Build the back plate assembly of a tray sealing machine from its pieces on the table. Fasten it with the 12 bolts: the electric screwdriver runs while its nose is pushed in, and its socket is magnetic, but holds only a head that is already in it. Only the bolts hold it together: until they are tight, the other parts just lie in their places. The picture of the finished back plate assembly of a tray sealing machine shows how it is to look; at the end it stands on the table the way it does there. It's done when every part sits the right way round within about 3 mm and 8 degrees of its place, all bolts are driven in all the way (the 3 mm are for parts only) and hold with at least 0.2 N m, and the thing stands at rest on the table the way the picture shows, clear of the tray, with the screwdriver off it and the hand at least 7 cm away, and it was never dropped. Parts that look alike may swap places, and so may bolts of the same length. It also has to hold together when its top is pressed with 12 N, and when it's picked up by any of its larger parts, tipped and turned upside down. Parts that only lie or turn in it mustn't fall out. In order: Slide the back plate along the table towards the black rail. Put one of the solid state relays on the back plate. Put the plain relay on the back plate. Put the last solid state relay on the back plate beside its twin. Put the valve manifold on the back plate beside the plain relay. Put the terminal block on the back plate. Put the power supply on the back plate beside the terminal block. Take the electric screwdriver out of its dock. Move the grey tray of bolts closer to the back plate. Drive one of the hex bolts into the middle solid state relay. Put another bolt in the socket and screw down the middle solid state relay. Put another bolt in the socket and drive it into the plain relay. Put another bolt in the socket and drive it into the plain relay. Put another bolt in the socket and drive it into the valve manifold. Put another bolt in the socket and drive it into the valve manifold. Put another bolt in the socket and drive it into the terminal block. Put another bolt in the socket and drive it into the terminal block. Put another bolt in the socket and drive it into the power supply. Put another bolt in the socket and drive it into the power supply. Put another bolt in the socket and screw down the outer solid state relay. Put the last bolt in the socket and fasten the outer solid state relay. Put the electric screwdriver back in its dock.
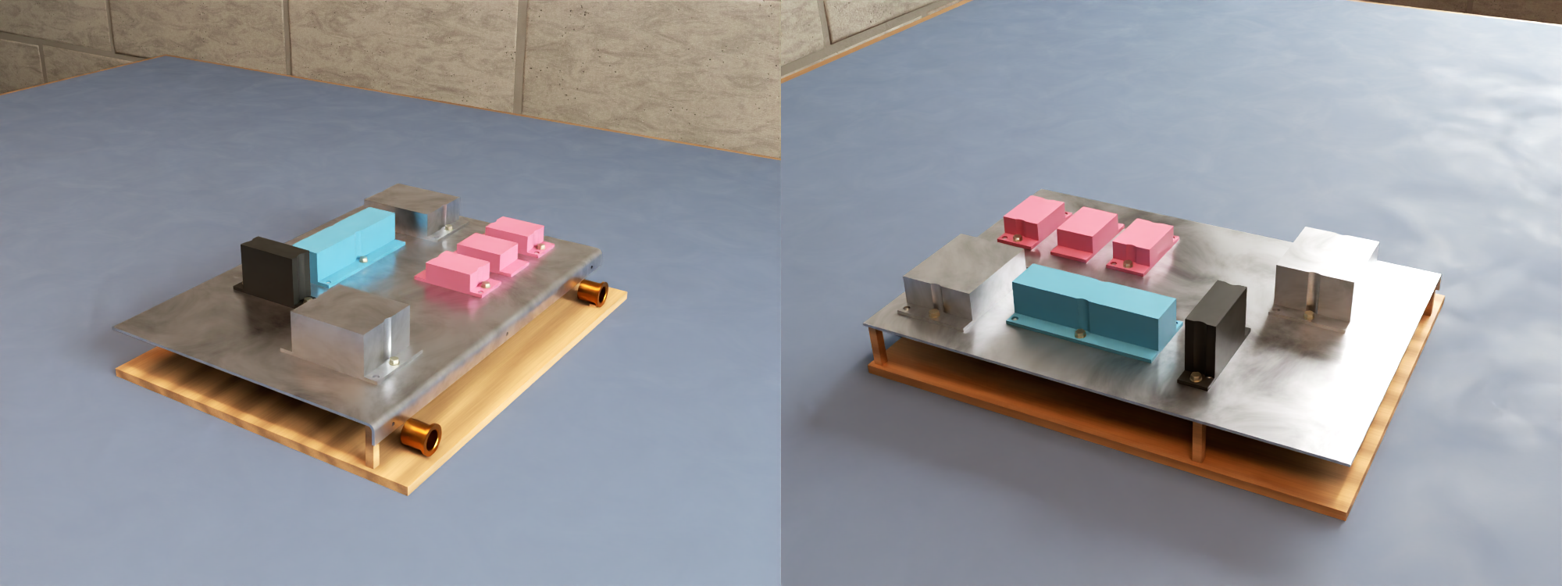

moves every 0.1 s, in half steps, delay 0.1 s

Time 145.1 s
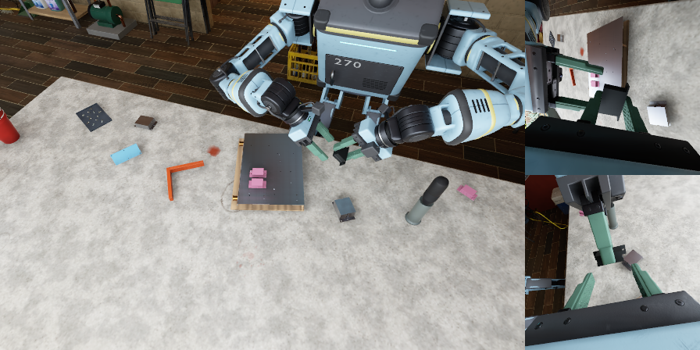C553 R544665394567570475465500406067e467657466 L551668391435572524568569475037e662617389

R504504501 L491528504
R502502501 L496512501499500502500
hold
hold
hold
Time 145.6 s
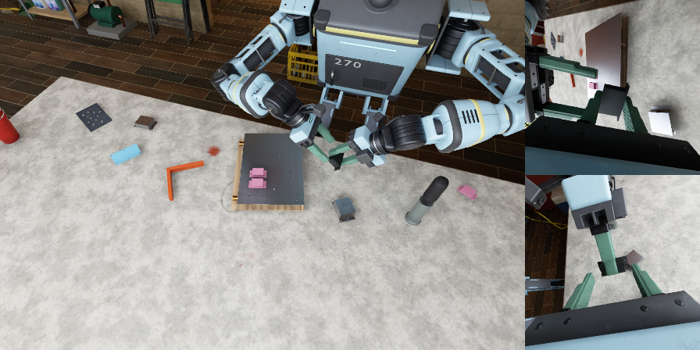C553 R545666393566570475465500406067e468657466 L549673392434571525566571475037e661622388

hold
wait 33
R500500500500500500492
R502502499
R505506497
R509510496
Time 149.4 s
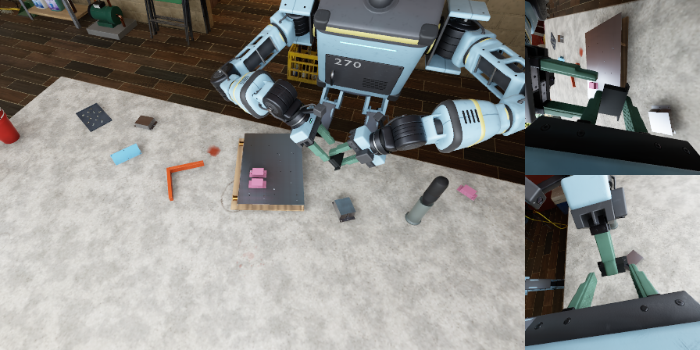C553 R545666393566570475465500406059e468657465 L549673392434571525566571475037e661621388

R514514495499500502500
R516516494
R516518494
R514516495
R511514497
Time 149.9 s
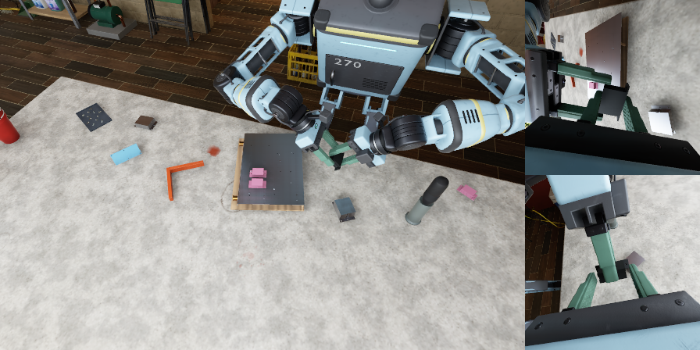C553 R549671392566571475465499406059e470659464 L549673392434571525566571475037e661621388

R509510496
R507506498
hold
hold
R500500500500500500460
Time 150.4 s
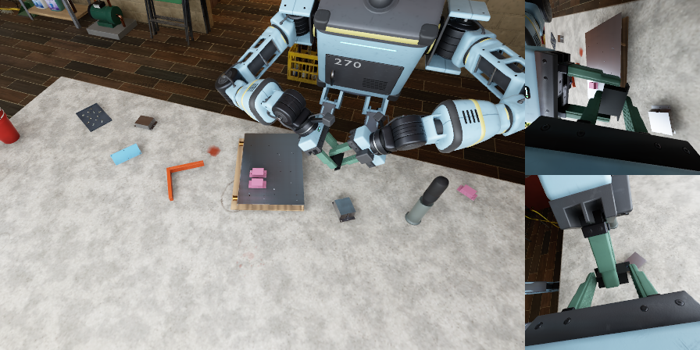C553 R550672391566571475465499406059e471660463 L549673392434571525566571475037e661621388

R500500500500500500460
R500500500500500500460
R500500500500498500490
R500500500500500500490
R500500500500500500490
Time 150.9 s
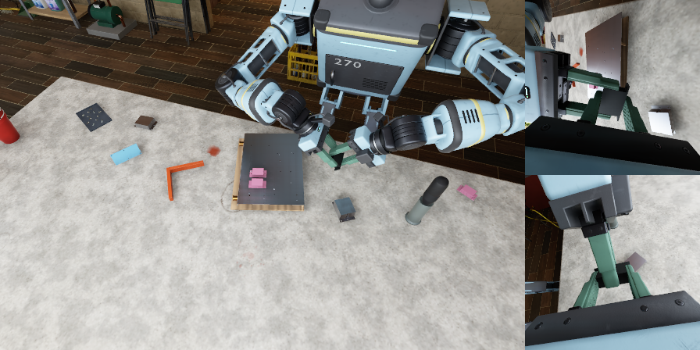C553 R550672391566571475465499406046e471660463 L549673392434571524566571475037e661621388

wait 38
L500500500500500500514
hold
hold
hold
L504498499
